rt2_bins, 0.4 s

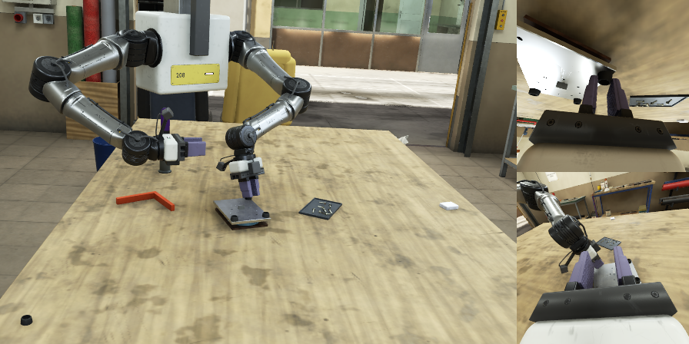R 524 -275 222, 35 94 0, 94 -35 0, 34. L 537 -88 53, 34 1 -94, -5 100 0, 19. Base. Camera 1745 -1113 633, -72 62 -31, 64 77 6

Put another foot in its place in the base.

0 128 128 128 128 128 128 162 128 128 126 128 128 128 255 128 128 128
